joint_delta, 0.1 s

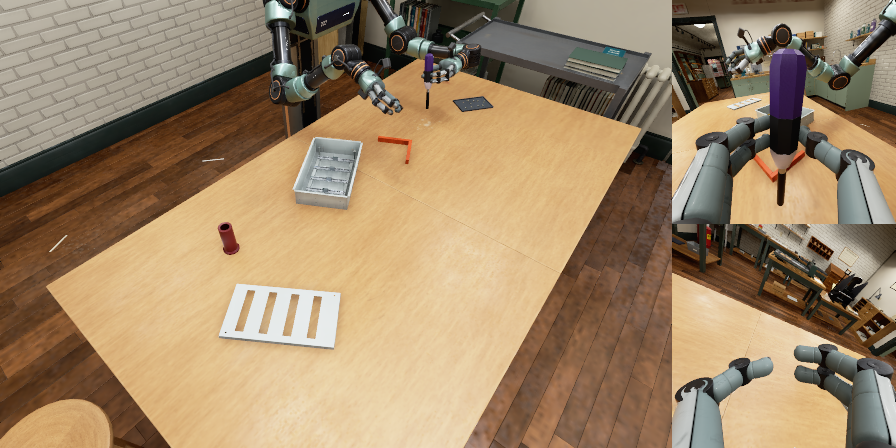R joints 27 29 105 15 -64 74, 701 -400 305, 92 -14 -36, 6 -87 49, 20, tips 0 -19 129, 12 18 131, -12 18 131. L joints 41 0 58 88 -102 -2, 575 8 220, -20 -98 -7, -96 21 -17, 24, tips 0 21 145, 12 -20 146, -12 -20 146. Torso joints 652. Base. Camera 1217 -1259 877, -46 52 -72, 76 65 -1

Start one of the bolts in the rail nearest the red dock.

Rt500501500i500500500m500500500 L510522507451500506485t500477490i500518493m500518493 B500500500
